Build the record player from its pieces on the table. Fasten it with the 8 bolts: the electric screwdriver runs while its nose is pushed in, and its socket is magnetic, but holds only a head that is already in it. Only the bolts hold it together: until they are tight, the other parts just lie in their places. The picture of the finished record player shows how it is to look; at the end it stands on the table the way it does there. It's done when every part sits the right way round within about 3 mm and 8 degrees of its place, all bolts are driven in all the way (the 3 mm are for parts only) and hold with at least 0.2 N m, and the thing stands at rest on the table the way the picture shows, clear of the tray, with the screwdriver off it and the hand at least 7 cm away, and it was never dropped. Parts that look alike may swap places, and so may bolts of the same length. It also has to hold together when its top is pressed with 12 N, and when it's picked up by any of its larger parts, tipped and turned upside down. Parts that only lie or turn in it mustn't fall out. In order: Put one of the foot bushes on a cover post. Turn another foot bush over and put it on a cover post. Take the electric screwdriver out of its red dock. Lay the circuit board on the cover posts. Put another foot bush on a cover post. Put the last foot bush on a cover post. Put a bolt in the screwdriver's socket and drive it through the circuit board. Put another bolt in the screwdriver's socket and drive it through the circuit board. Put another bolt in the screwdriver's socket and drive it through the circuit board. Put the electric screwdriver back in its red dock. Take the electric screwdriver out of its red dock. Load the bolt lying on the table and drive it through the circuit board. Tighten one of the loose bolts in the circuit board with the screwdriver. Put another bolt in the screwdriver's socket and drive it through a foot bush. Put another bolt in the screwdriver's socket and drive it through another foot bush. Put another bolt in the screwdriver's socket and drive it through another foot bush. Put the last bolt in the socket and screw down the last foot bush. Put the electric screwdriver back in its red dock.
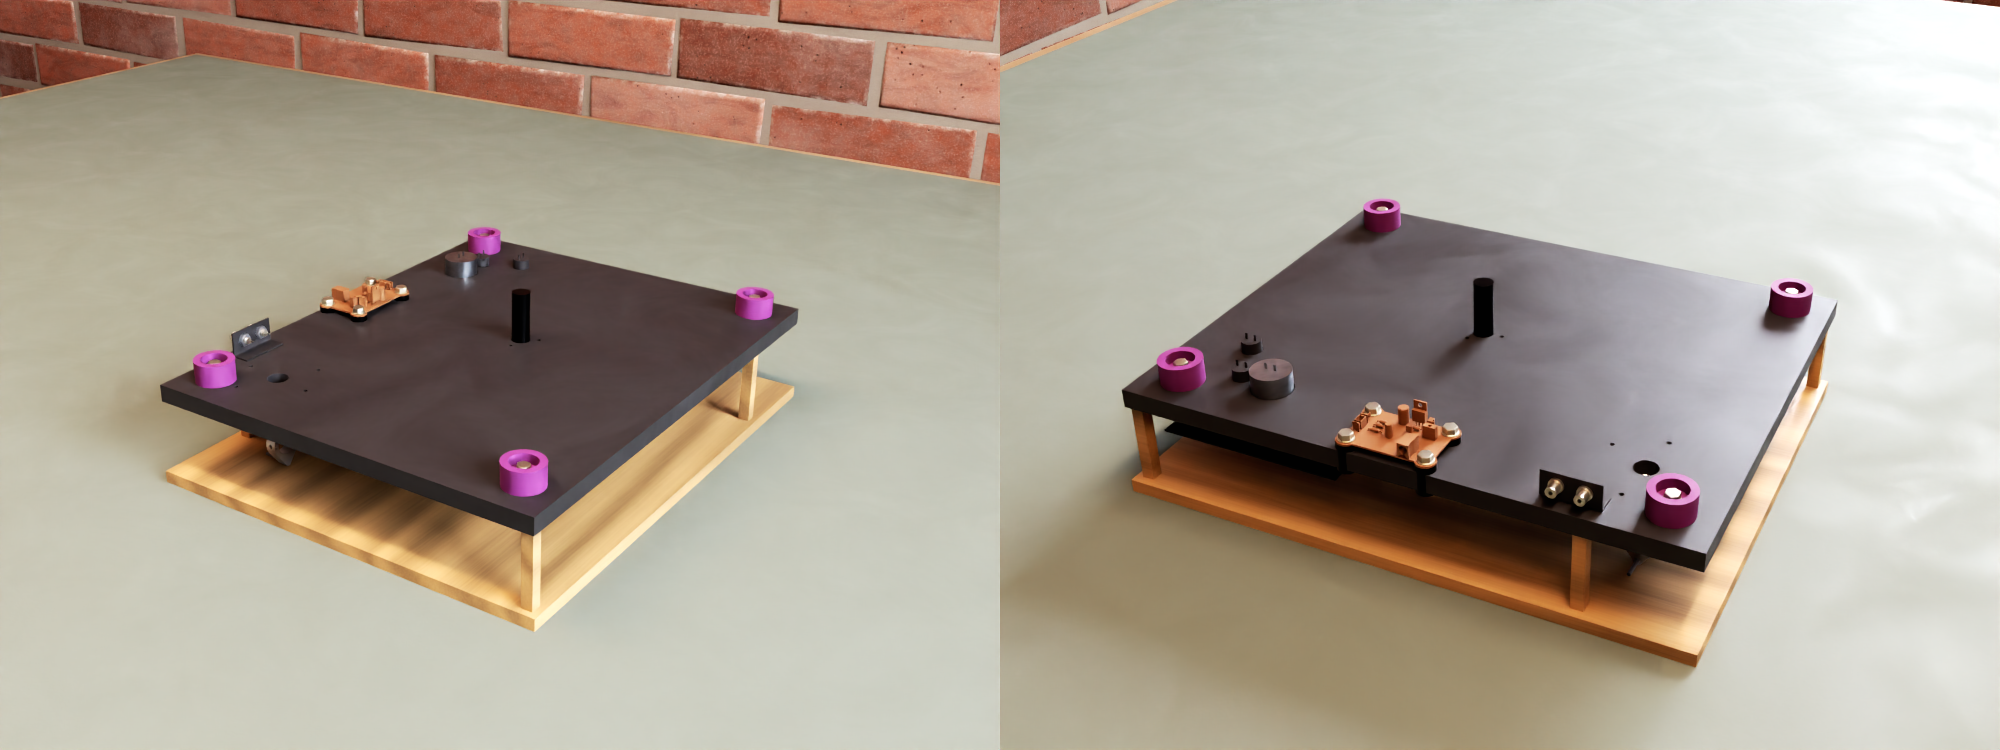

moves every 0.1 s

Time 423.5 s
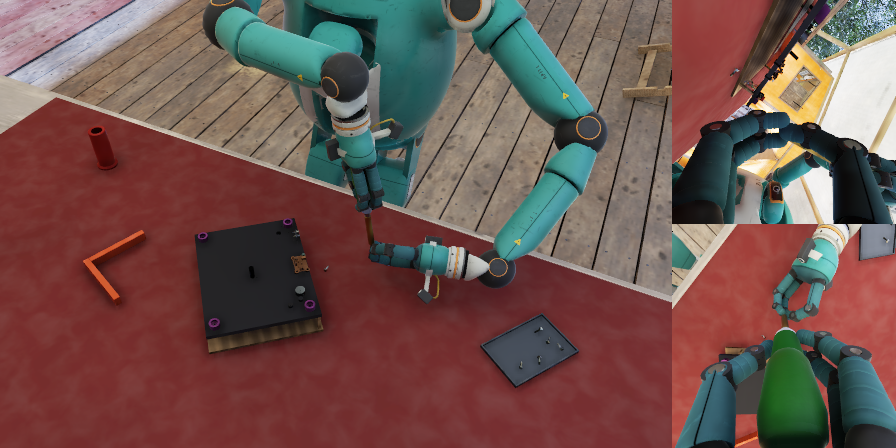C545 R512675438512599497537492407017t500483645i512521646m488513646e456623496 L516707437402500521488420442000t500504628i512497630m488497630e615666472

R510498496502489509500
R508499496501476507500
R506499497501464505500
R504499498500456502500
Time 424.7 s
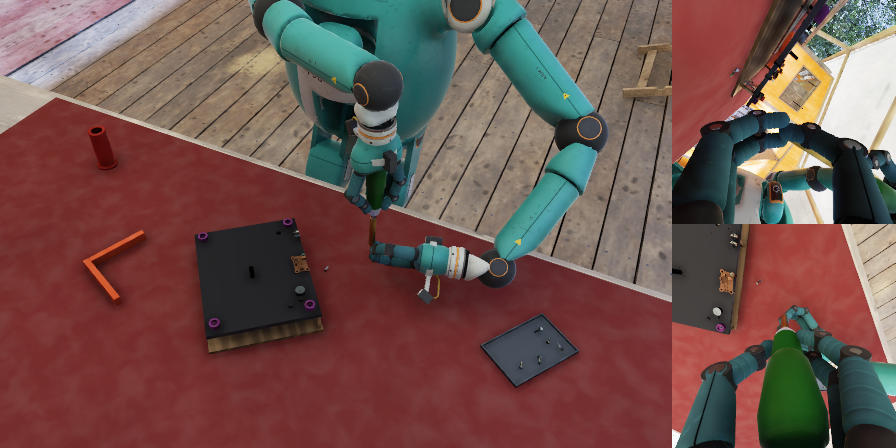C545 R517675436503600503580495560017t500483645i512521646m488513646e476620497 L516707437402500521488420442000t500504628i512497630m488497630e615666472

R500499500500499500500
R500498500
R500497500
hold
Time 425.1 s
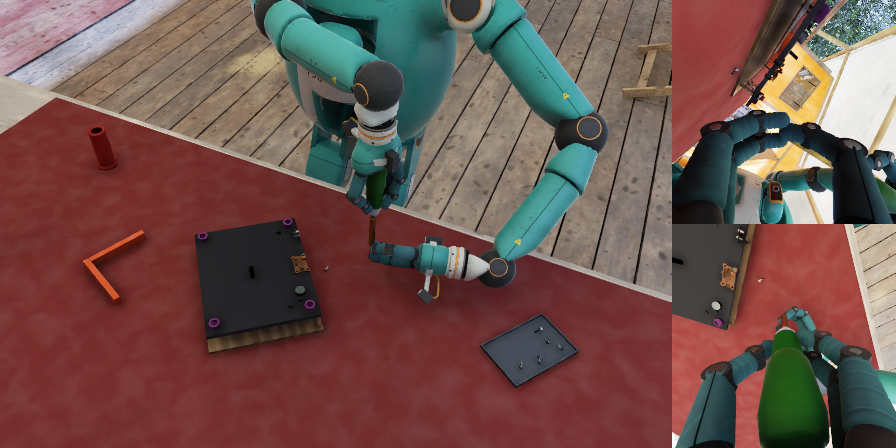C545 R517675436503600503579495561017t500483645i512521646m488513646e476620497 L516707437402500521488420442000t500504628i512497630m488497630e615666472

L500500500
R500498500
hold
hold
hold
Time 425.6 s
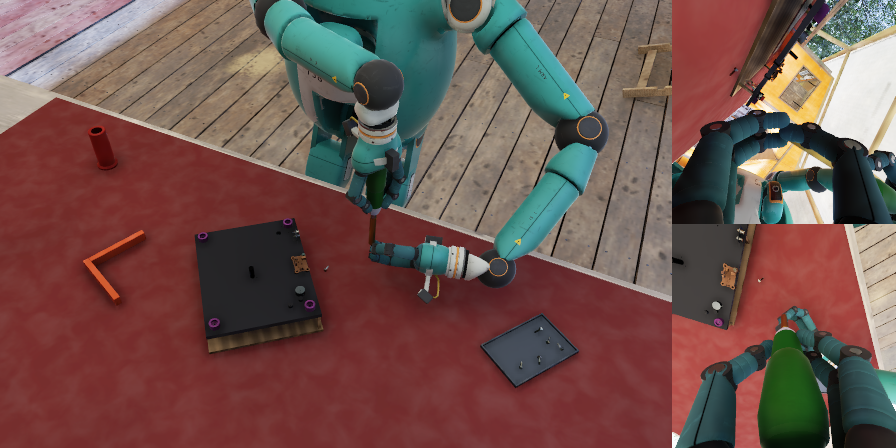C545 R517674436503600503580495560017t500483645i512521646m488513646e476620497 L516707437402500521488420442000t500504628i512497630m488497630e615666472

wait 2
L500501500i500502498
Lt500502499i500498499m500498499
Lt500508501i500492501m500492501
Lt500510501i500490501m500489501
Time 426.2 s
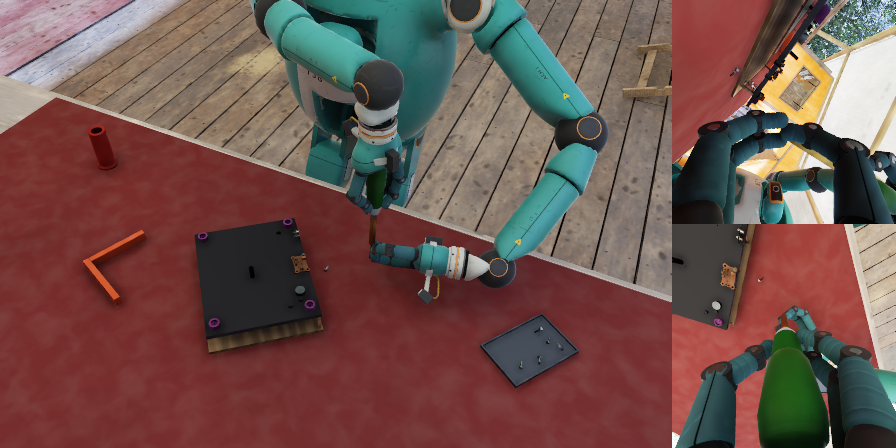C545 R517674436503600503580495560017t500483645i512521646m488513646e476620497 L516707437402500521488420442000t500507628i512495630m488495630e615666472

Lt500509501i500491501m500490501
Lm500495500
hold
hold
hold
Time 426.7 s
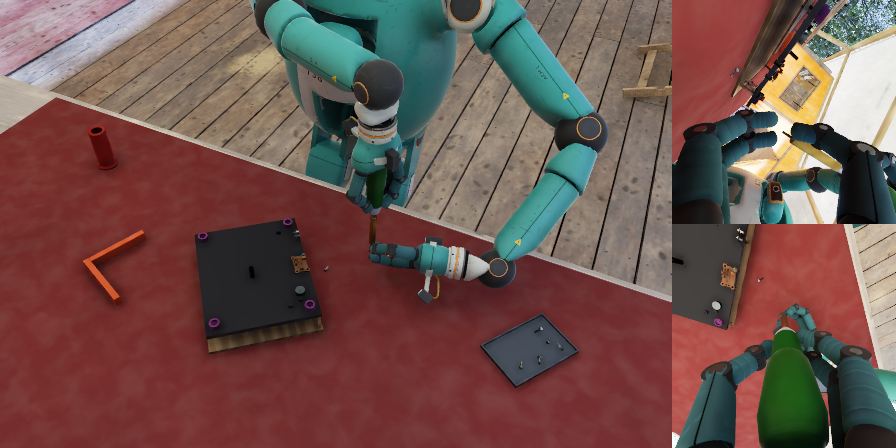C545 R517674436503600503580495560017t500483645i512521646m488513646e476620497 L516707437402500521488420442012t500515629i512486631m488486630e615666472

hold
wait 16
R500498500
R500493501 L502500500
R497487501 L505500499
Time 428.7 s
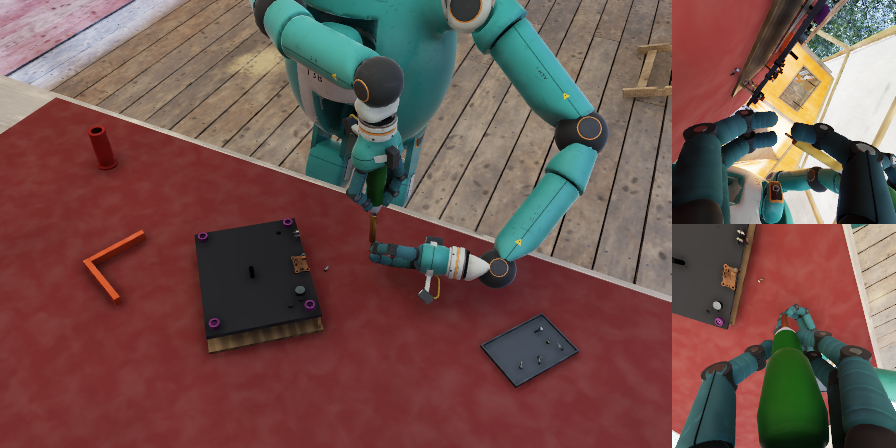C545 R517672436503600503580495560017t500483645i512521646m488513646e476619497 L517707437402500521488420442012t500515629i512486631m488486630e615666472

R486486498 L509500498
R472490495499501500500e473493497 L512500497500500499500t500499500
R459500494 L518501492504500495500t500497499i500502499m500501499
R451509493499500500500 L524503487508500489500t500495498i500503498m500503498
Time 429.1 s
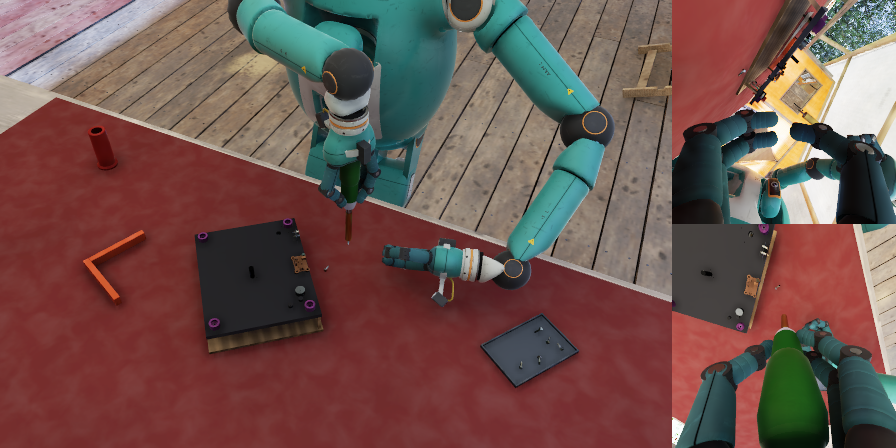C545 R503670434503600502580496560017t500483645i512521646m488513646e465617496 L524707434402505521483423438010t500514629i512487630m488487630e617663472

R449514492498500501500 L527505482514498482500t500494497i500505498m500505498
R452514492 L527505477518496476500t500496498
R461517495499500500500 L527505475519494473500
R472519497 L527506475520492472500t500504503i500498502m500498502
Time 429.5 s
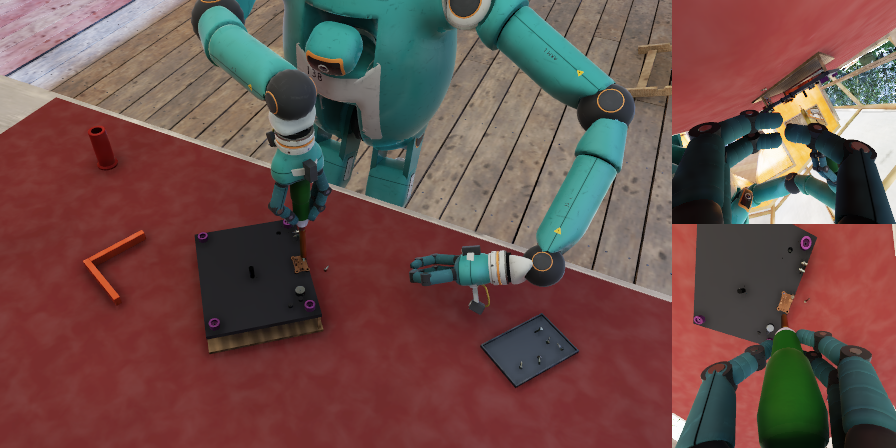C545 R484678431503600500580498560017t500483645i512521646m488513646e449623497 L536711424408535519465452419001t500509626i512491629m488491628e619649467

R486517498 L527507475519490473500t500504503
R497513499 L526507474518488473500
R501507500 L526507474517486473500
L525507475515484473500
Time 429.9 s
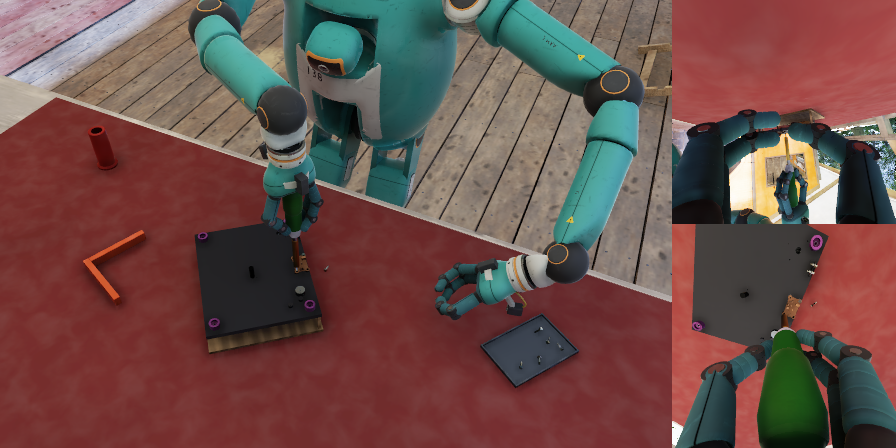C545 R482683430503600500580498560017t500483645i512521646m488513646e447626497 L548715413425564516471490405007t500513629i512488631m488489630e617638462

L525507476514482473500
L524507476513480474500
R500499500 L524508475510478474500
L524508475508477474500
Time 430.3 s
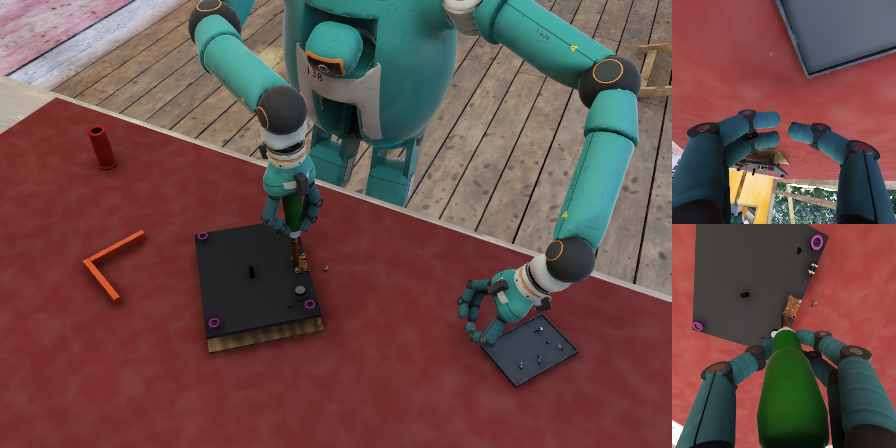C545 R482683430503600500580498560017t500483645i512521646m488513646e447626497 L559719401452587510503513401007t500513629i512488631m488489630e611630457

L525508476507477475500e479488486
Re498496500 L525508475505476476500
L524507475502475477500
L523505476500475478500
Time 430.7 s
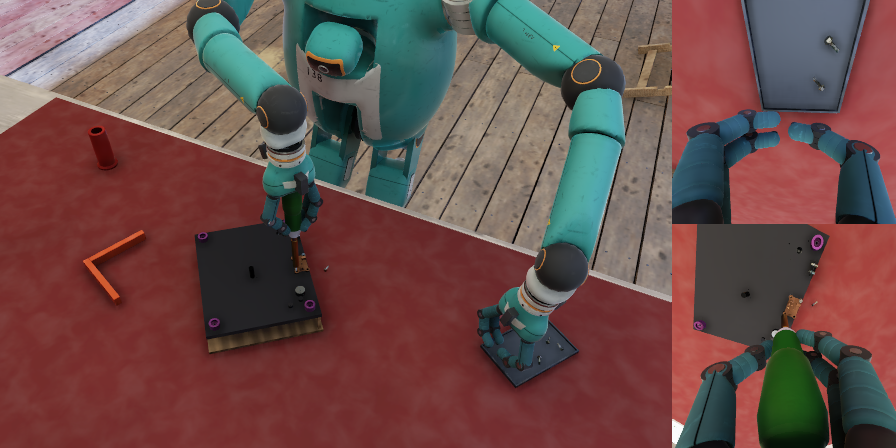C545 R482683430502600499580498560017t500483645i512521646m488513646e446625497 L571722390483598503543510410007t500513629i512488631m488488630e601627451

R500500501500500500500 L519506481499479481500
L514505486499485486500
L507502492499492492500
Rm500489496
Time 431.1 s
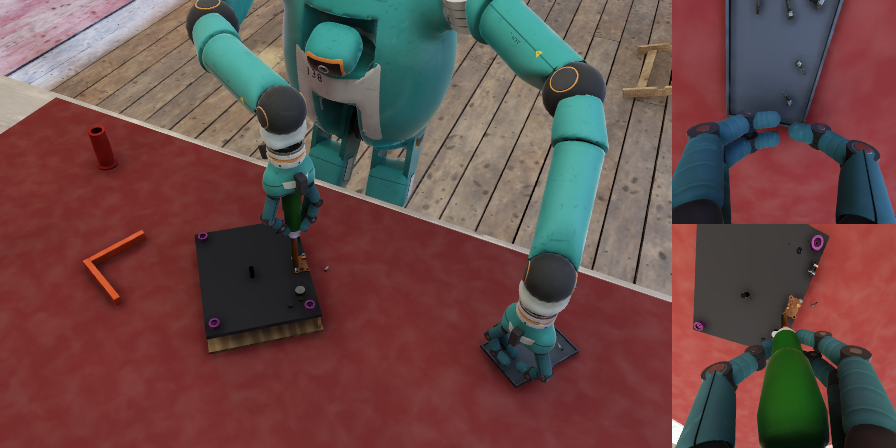C545 R482683430502600499580498560017t500483645i512521646m488513646e446625497 L576724385500600500560500420007t500513629i512488631m488488630e593628447

L500500500
hold
hold
hold
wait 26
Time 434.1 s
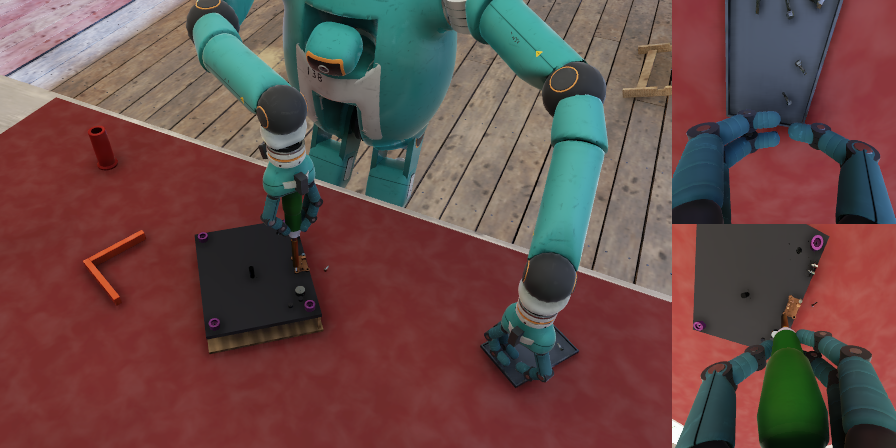C545 R482683430502600499580498560017t500483645i512521646m488513646e446625497 L577724385500600500560500420007t500513629i512488631m488488630e593628447

hold
hold
hold
hold
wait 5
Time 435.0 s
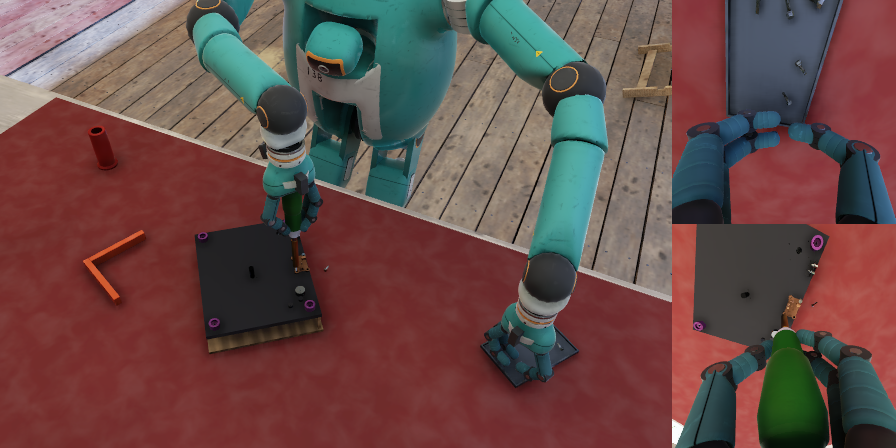C545 R482683430502600499580498560017t500483645i512521646m488513646e446625497 L577724385500600500560500420007t500513629i512488631m488488630e593628447

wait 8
R500500501
R500501501
R500502501
R500502501
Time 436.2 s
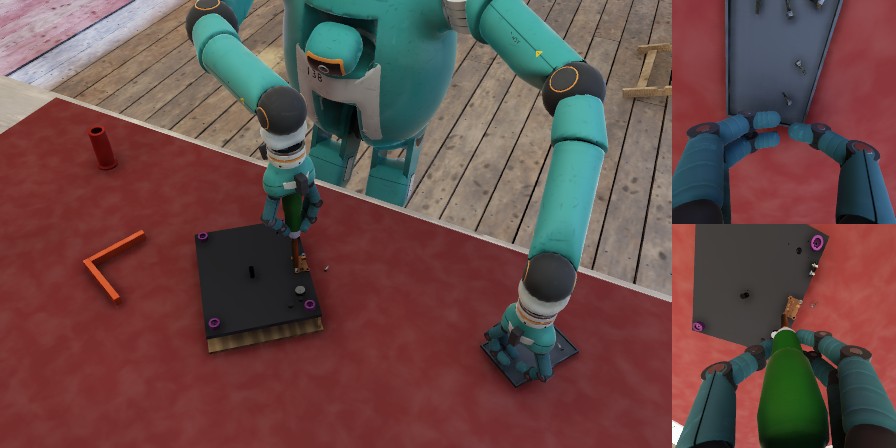C545 R482684431503600499580498560017t500483645i512521646m488513646e446626497 L577724385500600500560500420007t500513629i512488631m488488630e593628447

R500502500
R500502500
hold
hold
hold
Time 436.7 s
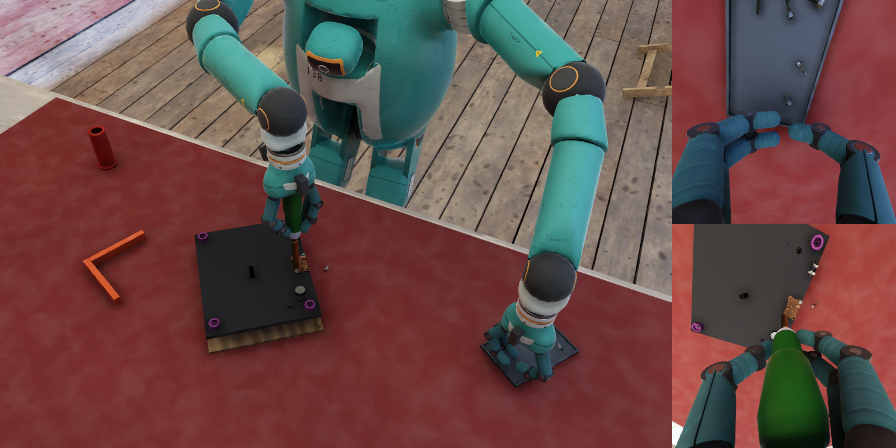C545 R482684431502600499580498560017t500483645i512521646m488513646e446626497 L577724385500600500560500420007t500513629i512488631m488488630e593628447

hold
hold
hold
hold
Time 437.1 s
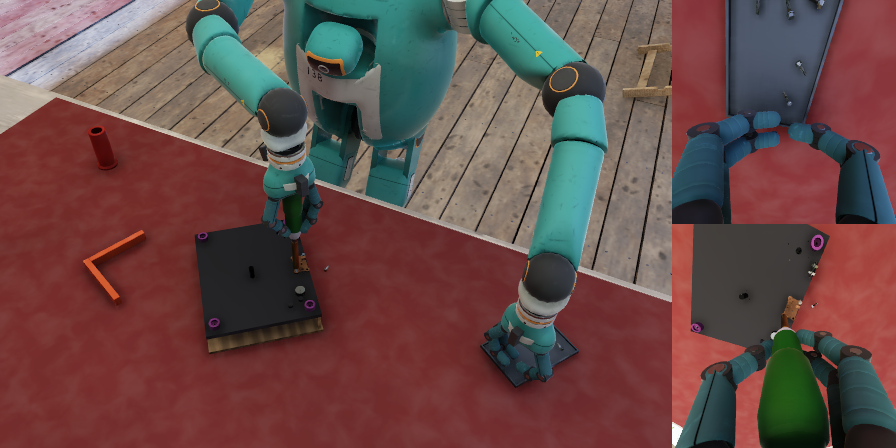C545 R482685431502600500580498560017t500483645i512521646m488513646e445626497 L577724385500600500560500420007t500513629i512488631m488488630e593628447

hold
hold
Rm500489495
hold
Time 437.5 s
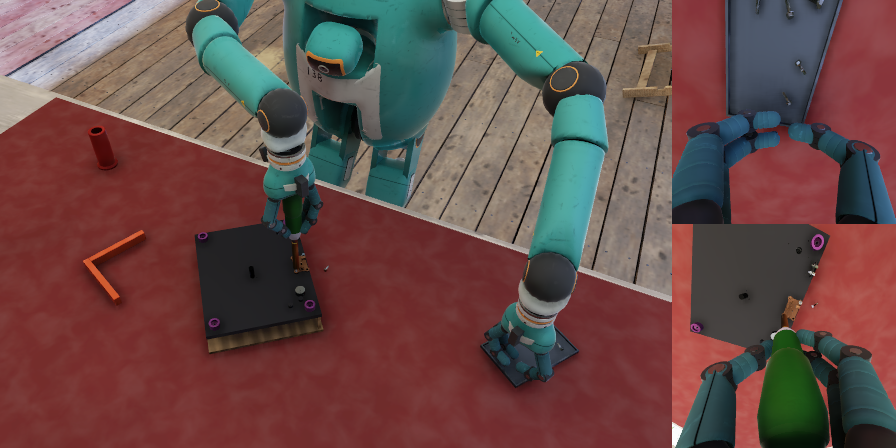C545 R482685431502600499580498560017t500483645i512521646m488513646e445626497 L577724385500600500560500420007t500513629i512488631m488488630e593628447

hold
hold
hold
hold
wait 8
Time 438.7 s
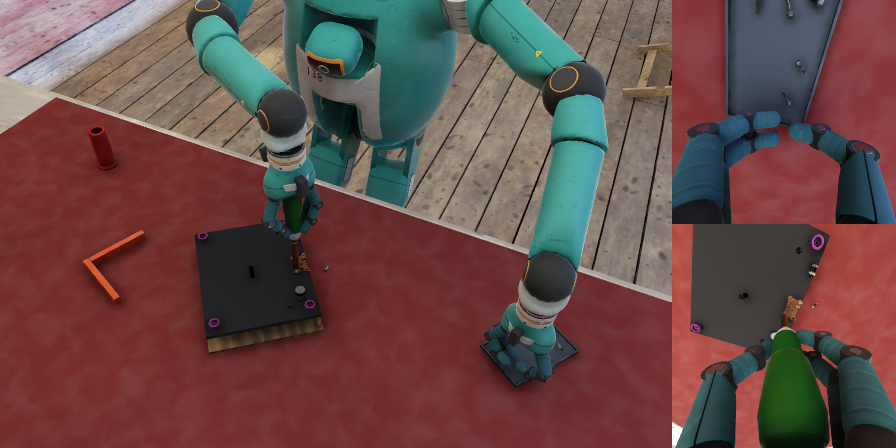C545 R482685431502600499580498560017t500483645i512521646m488513646e445626497 L577724385500600500560500420007t500513629i512488631m488488630e593628447

hold
hold
hold
hold
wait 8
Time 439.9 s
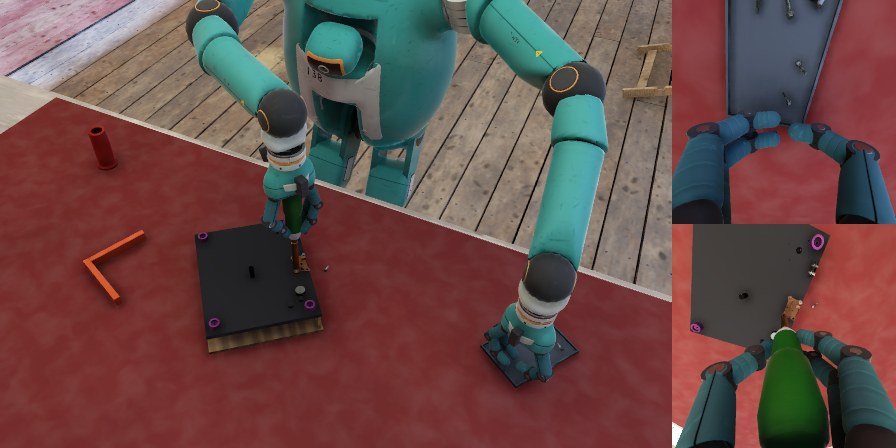C545 R482685431502600499580498560017t500483645i512521646m488513646e445626497 L577724385500600500560500420007t500513629i512488631m488488630e593628447

hold
hold
hold
hold
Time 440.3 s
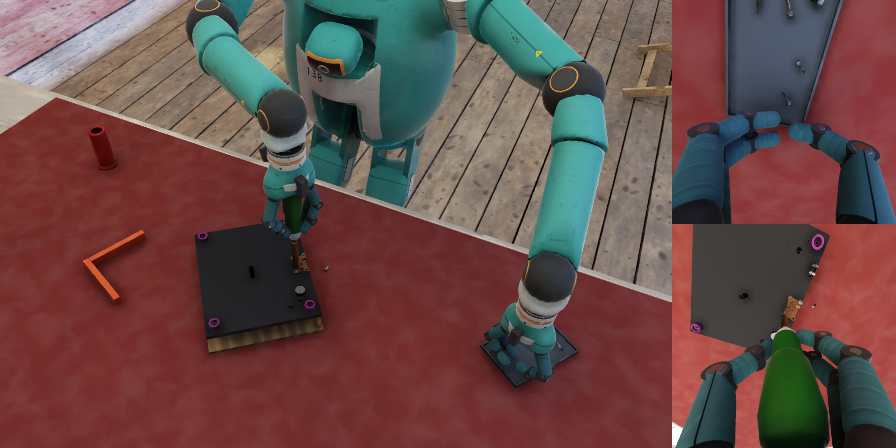C545 R482685431502600499580498560017t500483645i512521646m488513646e445626497 L577724385500600500560500420007t500513629i512488631m488488630e593628447

hold
hold
hold
hold
hold
hold
Rt500522490
hold
Ri500477490
hold
hold
hold
hold
Rm500490496
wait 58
R500500500
R500502500
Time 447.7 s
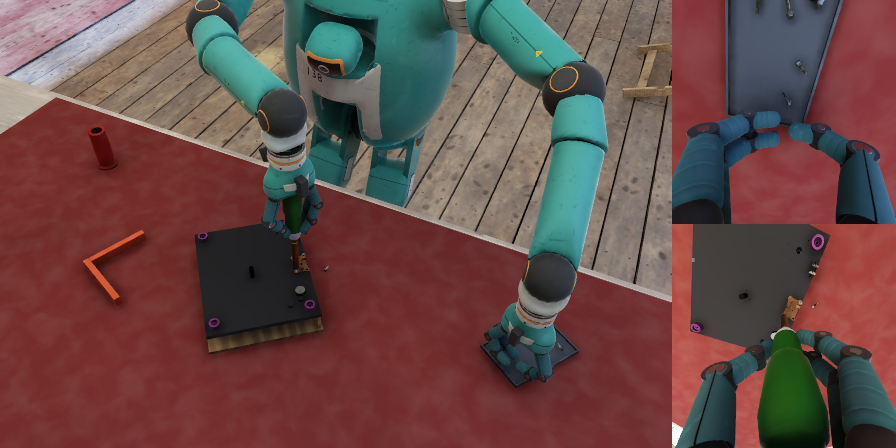C545 R482685431502600499580498560017t500483645i512521646m488513646e445626497 L577724385500600500560500420007t500513629i512488631m488488630e593628447

R500504500
R500503500
R500502500
hold
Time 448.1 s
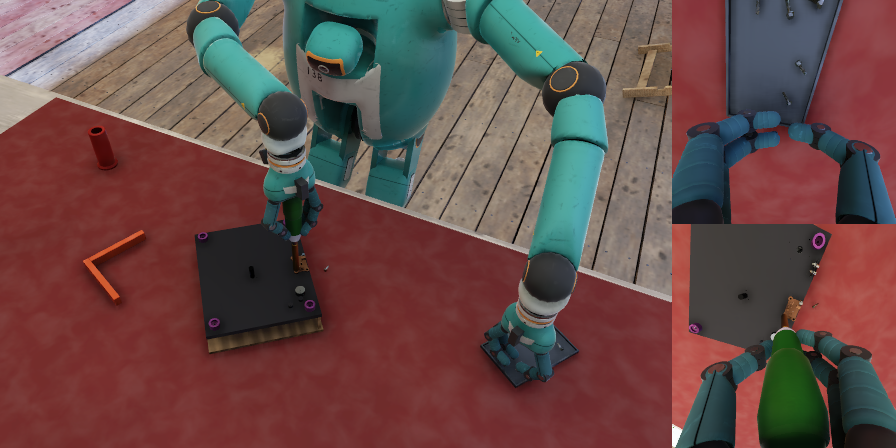C545 R482686431502600499580498560017t500483645i512521646m488513646e446627497 L577724385500600500560500420007t500513629i512488631m488488630e593628448

hold
hold
hold
hold
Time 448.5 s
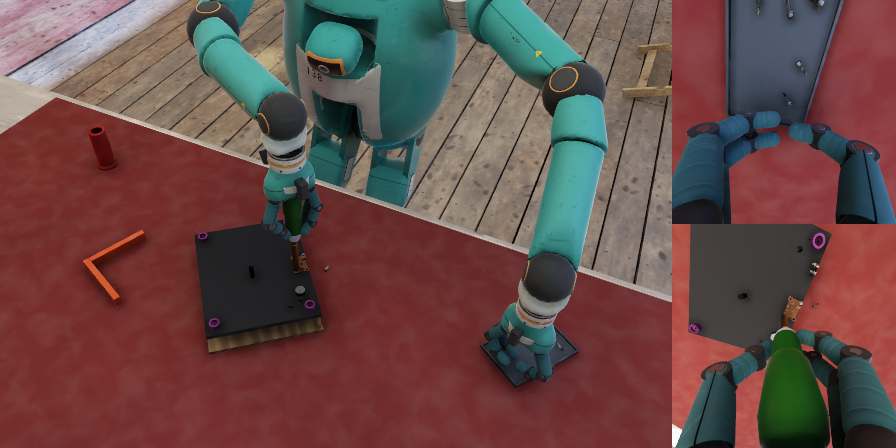C545 R482686431502600499580498560017t500483645i512521646m488513646e446627497 L577724385500600500560500420007t500513629i512488631m488488630e593628447

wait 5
R500500500
R500498500
hold
R500500500
R500501500
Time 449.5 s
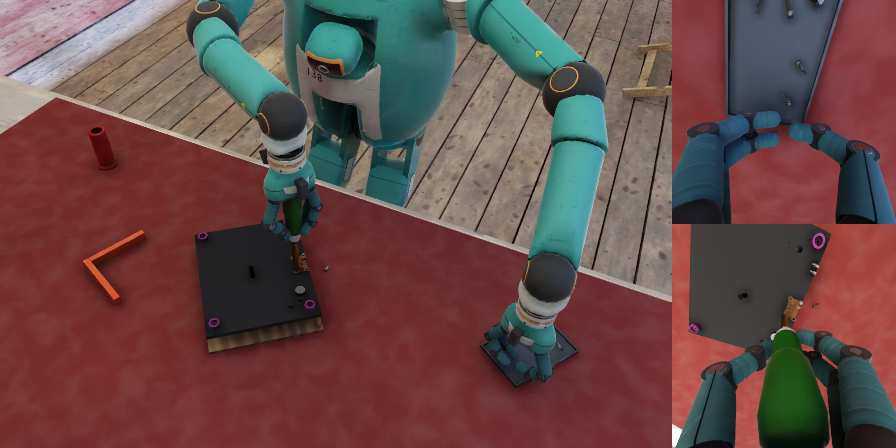C545 R482686431502600499580498560017t500483645i512521646m488513646e446627497 L577724385500600500560500420007t500513629i512488631m488488630e593628447

hold
hold
R500500500
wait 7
R500498500
hold
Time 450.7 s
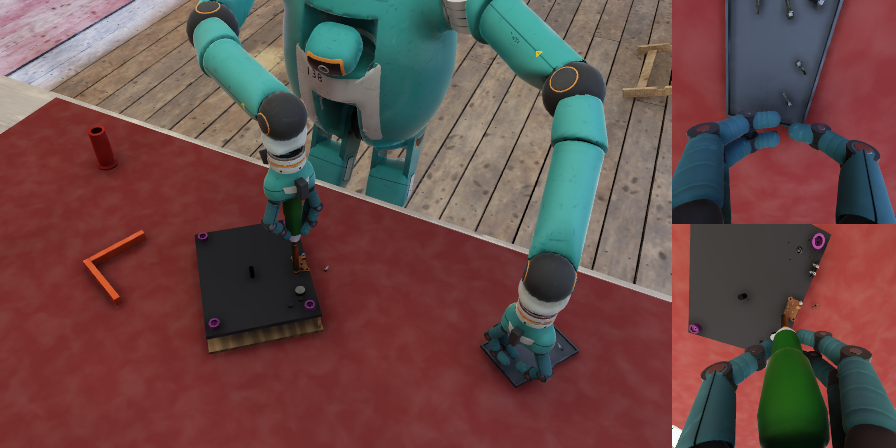C545 R482686431502600499580498560017t500483645i512521646m488513646e446627497 L577724385500600500560500420007t500513629i512488631m488488630e593628447

R500499500
R500501500
hold
hold
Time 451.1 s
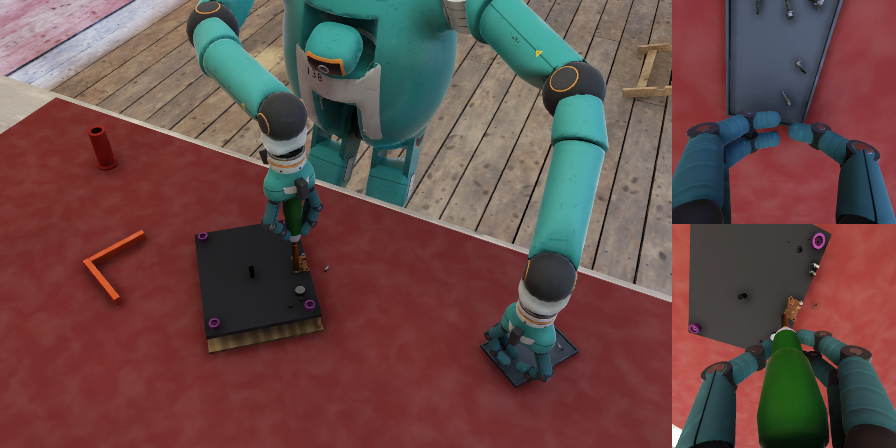C545 R482686431503600499580498560017t500483645i512521646m488513646e446627497 L577724385500600500560500420007t500513629i512488631m488488630e593628447

hold
hold
hold
hold
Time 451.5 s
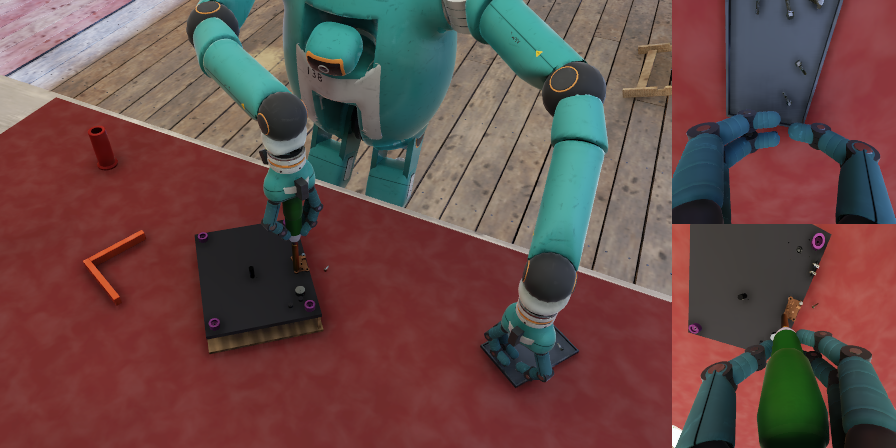C545 R482686431503600499580498560017t500483645i512521646m488513646e446627497 L577724385500600500560500420007t500513629i512488631m488488630e593628447

hold
hold
hold
hold
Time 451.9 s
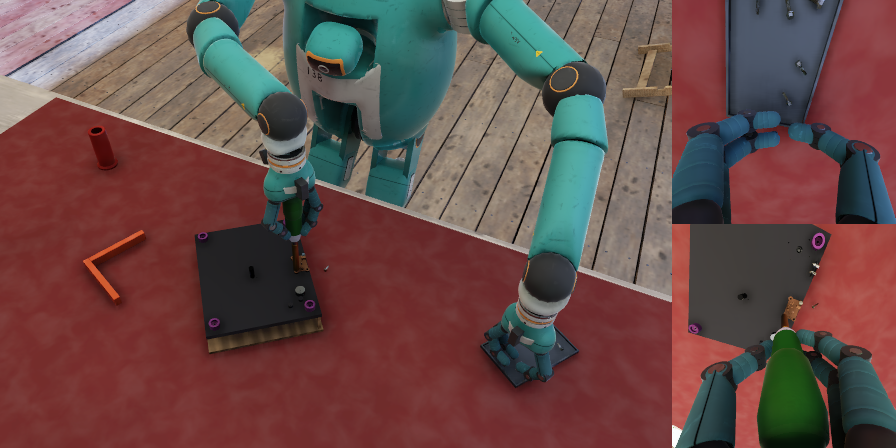C545 R482686431503600499580498560017t500483645i512521646m488513646e446627497 L577724385500600500560500420007t500513629i512488631m488488630e593628447

hold
hold
hold
hold
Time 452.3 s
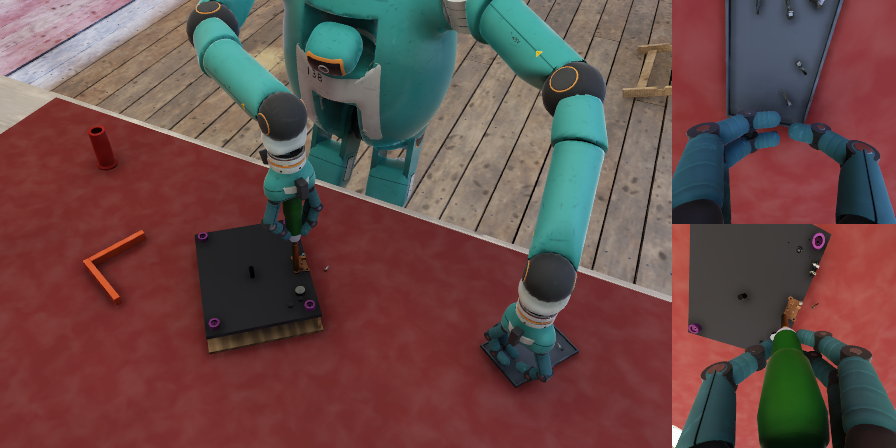C545 R482686431503600499580498560017t500483645i512521646m488513646e446627497 L577724385500600500560500420007t500513629i512488631m488488630e593628447

hold
hold
hold
hold
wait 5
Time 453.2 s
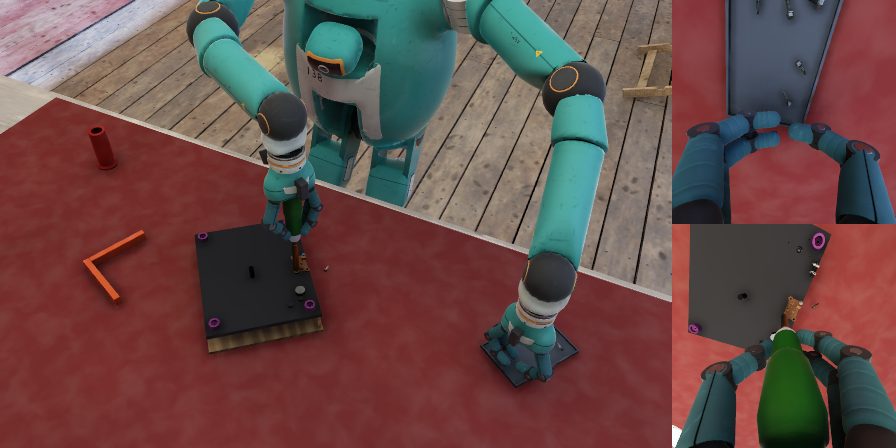C545 R482686431503600499580498560017t500483645i512521646m488513646e446627497 L577724385500600500560500420007t500513629i512488631m488488630e593628447

hold
hold
hold
hold
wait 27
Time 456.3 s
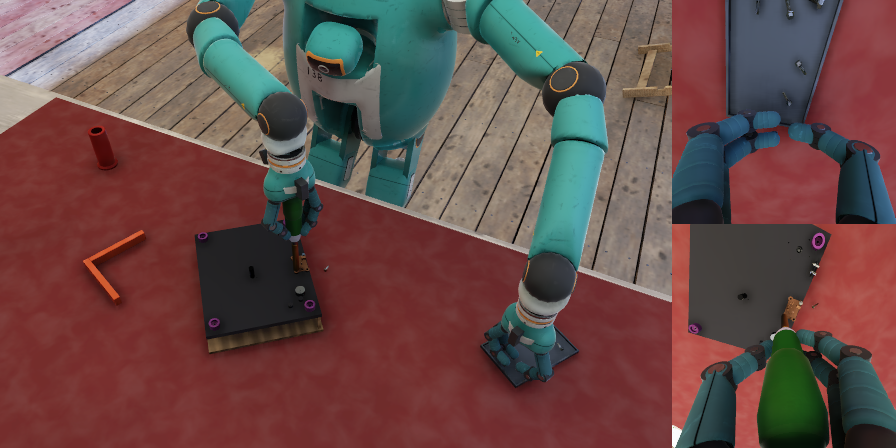C545 R482686431503600499580498560017t500483645i512521646m488513646e446627497 L577724385500600500560500420007t500513629i512488631m488488630e593628447

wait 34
Rm500491497
hold
hold
Rt500522489m500490496
hold
hold
hold
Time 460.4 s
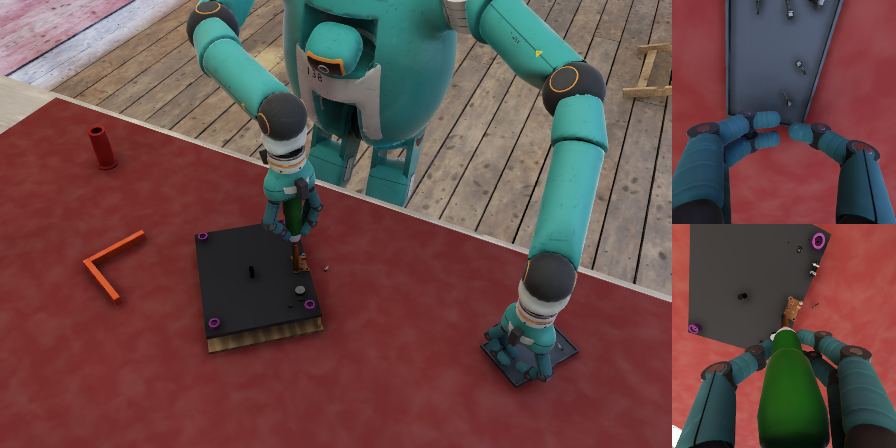C545 R482686431503600499580498560017t500483645i512521646m488513646e446627497 L577724385500600500560500420007t500513629i512488631m488488630e593628447

hold
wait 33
R500499500
R500498500
hold
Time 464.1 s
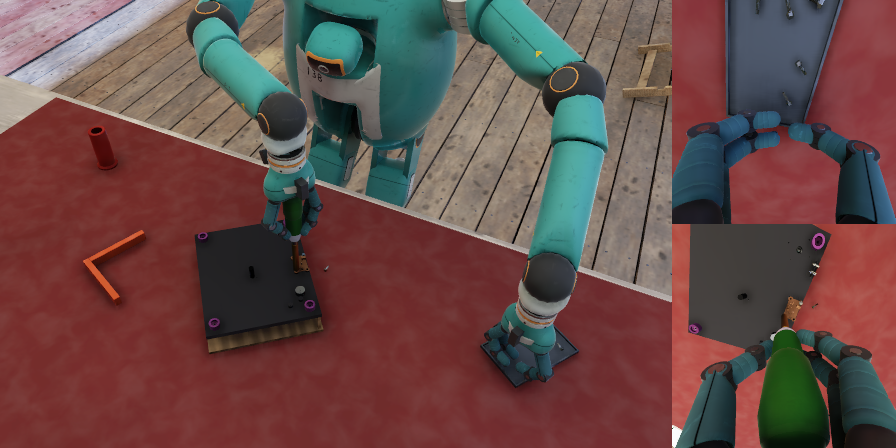C545 R482686431502600499580498560017t500483645i512521646m488513646e446627497 L577724385500600500560500420007t500513629i512488631m488488630e593628447

R500499500
R500501500t500522490
hold
hold
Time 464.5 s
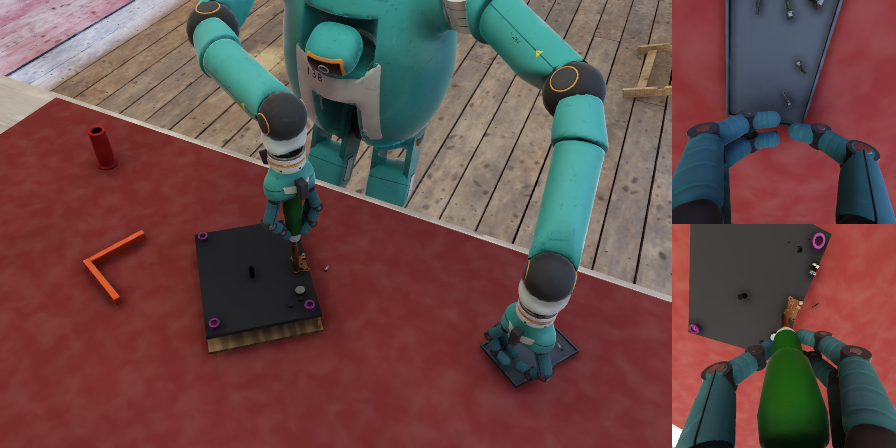C545 R482686431503600499580498560017t500483645i512521646m488513646e446627497 L577724385500600500560500420007t500513629i512488631m488488630e593628448

hold
hold
hold
hold
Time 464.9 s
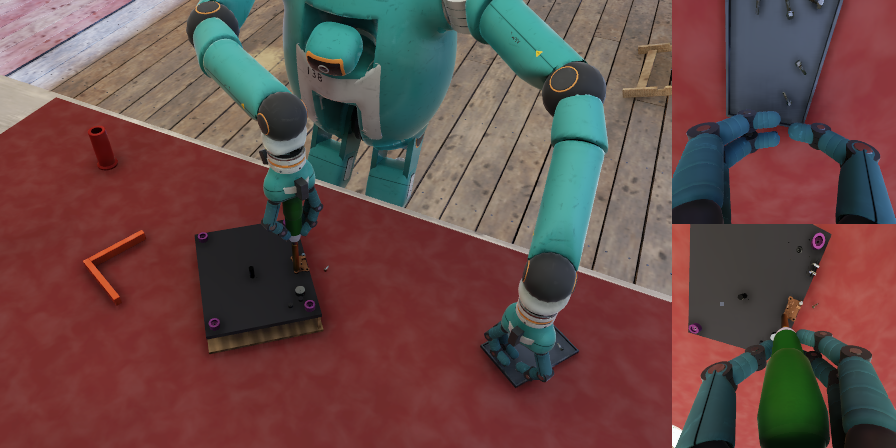C545 R482686431503600499580498560017t500483645i512521646m488513646e446627497 L577724385500600500560500420007t500513629i512488631m488488630e593628447

hold
hold
R500500500
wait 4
R500499500
R500498500
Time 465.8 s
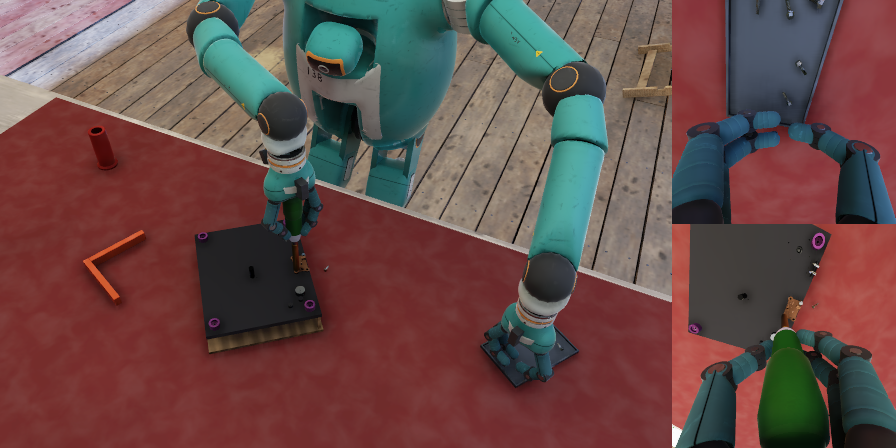C545 R482686431502600499580498560017t500483645i512521646m488513646e446627497 L577724385500600500560500420007t500513629i512488631m488488630e593628447

hold
R500500500
hold
hold
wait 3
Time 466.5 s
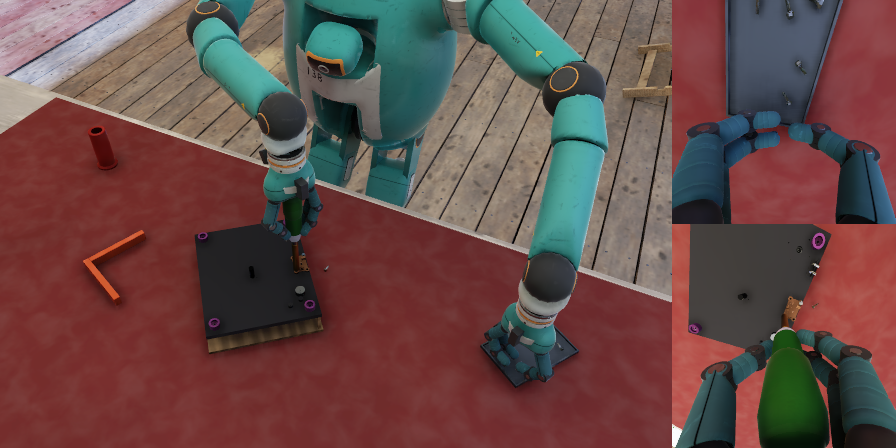C545 R482686431503600499580498560017t500483645i512521646m488513646e446627497 L577724385500600500560500420007t500513629i512488631m488488630e593628447

hold
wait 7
R500498500
R501498500
R501500500
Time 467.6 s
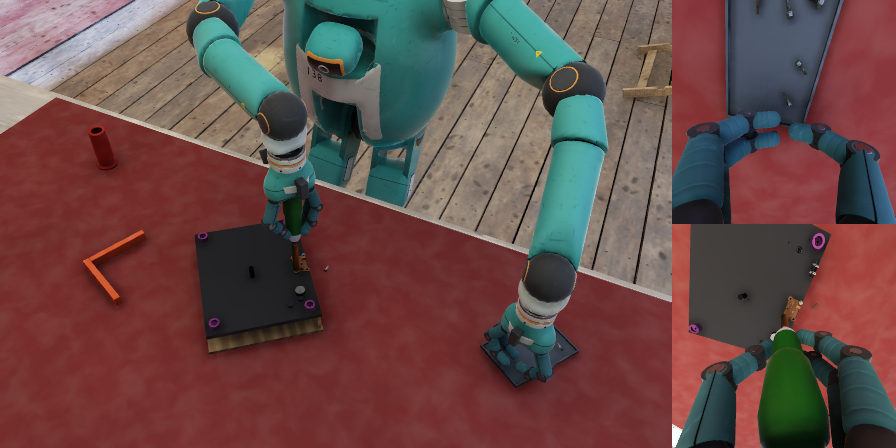C545 R482686431502600499580498560017t500483645i512521646m488513646e446627497 L577724385500600500560500420007t500513629i512488631m488488630e593628447

R500501501
hold
R500501500
hold
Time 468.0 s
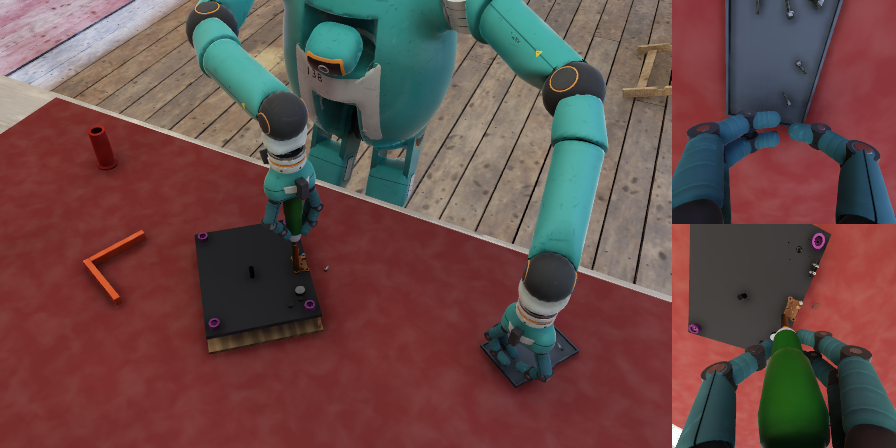C545 R482686431502600499580499560017t500483645i512521646m488513646e445627497 L577724385500600500560500420007t500513629i512488631m488488630e593628448

hold
hold
hold
hold
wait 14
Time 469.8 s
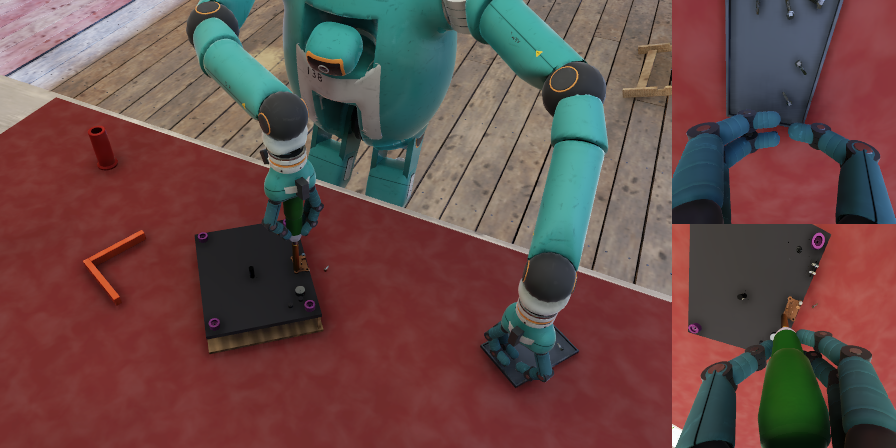C545 R482686431502600499580499560017t500483645i512521646m488513646e446627497 L577724385500600500560500420007t500513629i512488631m488488630e593628447

hold
hold
hold
hold
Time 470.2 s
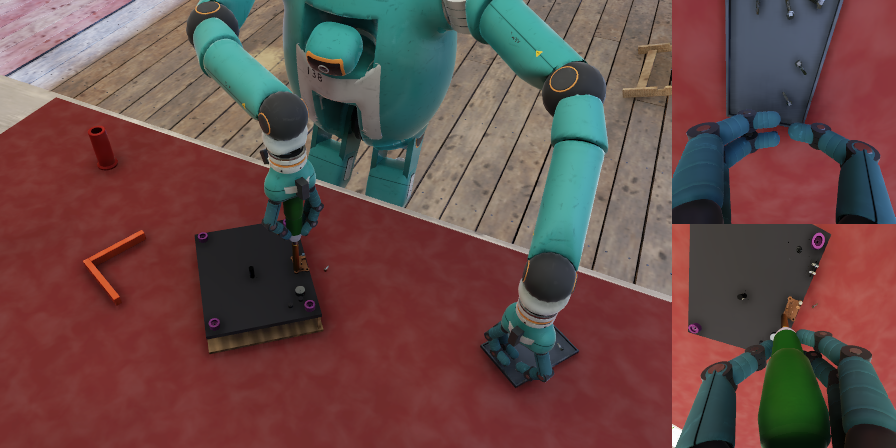C545 R482686431502600499580499560017t500483645i512521646m488513646e446627497 L577724385500600500560500420007t500513629i512488631m488488630e593628447

hold
hold
hold
hold
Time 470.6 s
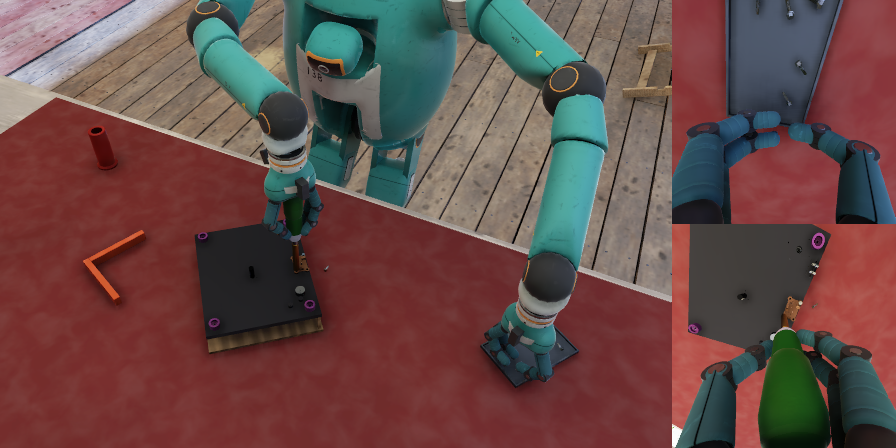C545 R482686431502600499580499560017t500483645i512521646m488513646e446627497 L577724385500600500560500420007t500513629i512488631m488488630e593628447

hold
hold
hold
hold
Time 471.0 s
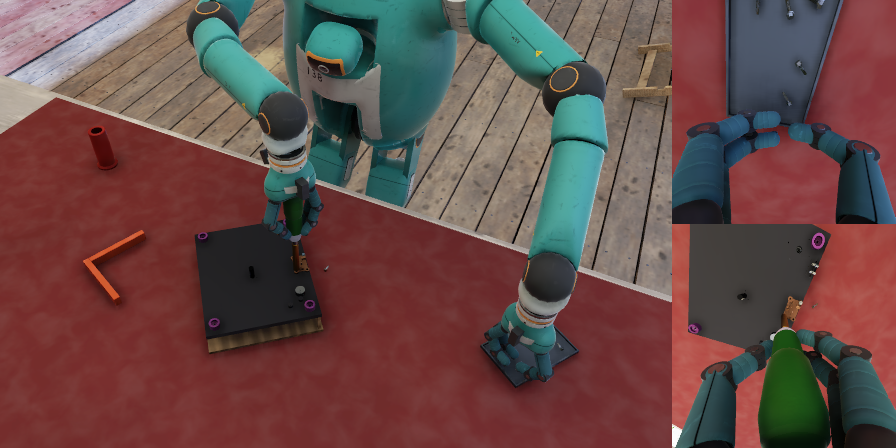C545 R482686431502600499580499560017t500483645i512521646m488513646e446627497 L577724385500600500560500420007t500513629i512488631m488488630e593628447

hold
hold
hold
hold
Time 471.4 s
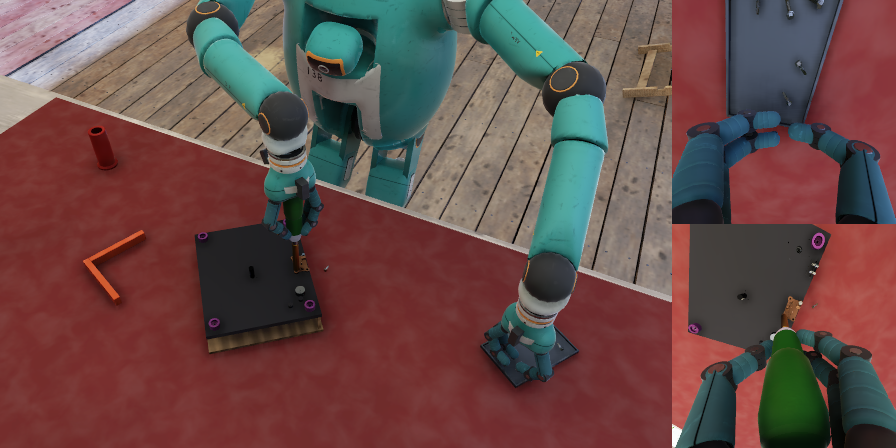C545 R482686431502600499580499560017t500483645i512521646m488513646e446627497 L577724385500600500560500420007t500513629i512488631m488488630e593628447

hold
R500499500
R500497499
R501498499
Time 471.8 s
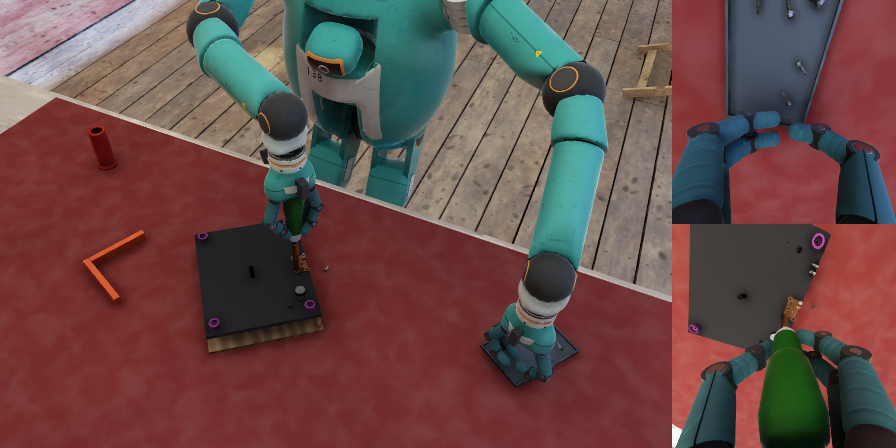C545 R482686431502600499580498560017t500483645i512521646m488513646e446627497 L577724385500600500560500420007t500513629i512488631m488488630e593628447

R501500500
hold
hold
hold
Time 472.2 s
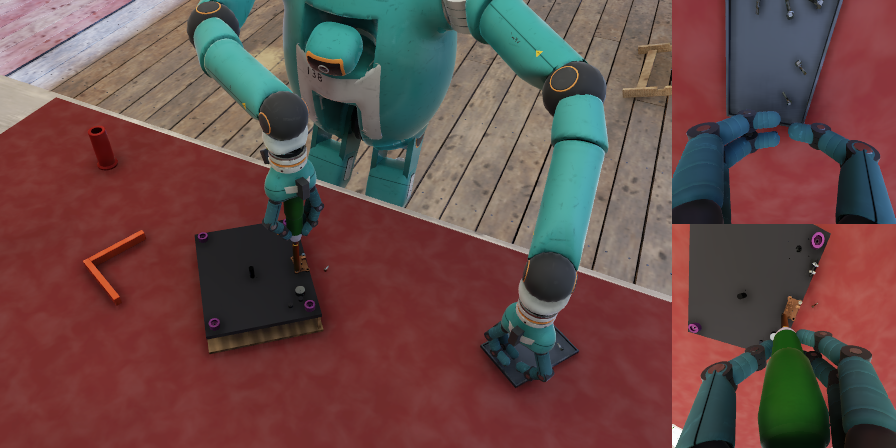C545 R482686431502600499580499560017t500483645i512521646m488513646e446627497 L577724385500600500560500420007t500513629i512488631m488488630e593628448

hold
hold
hold
hold
